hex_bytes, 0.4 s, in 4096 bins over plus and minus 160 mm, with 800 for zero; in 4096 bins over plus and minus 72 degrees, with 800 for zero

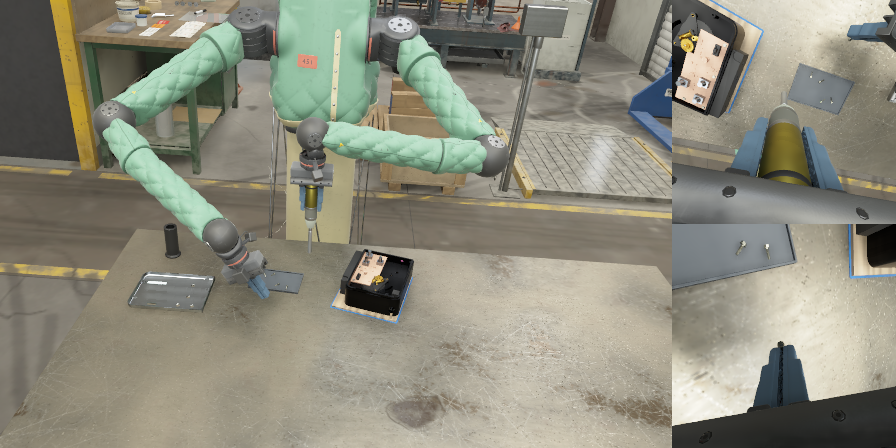R -143 982 1265, 52 85 0, 84 -51 -16, 2. L -25 776 1395, 0 100 0, -100 0 5, 34. Base. Camera 1041, 3 51 86, 100 -5 0

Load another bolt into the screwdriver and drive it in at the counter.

7F08B17CB6458AFAE5FFF800800800800800800FD7800800800
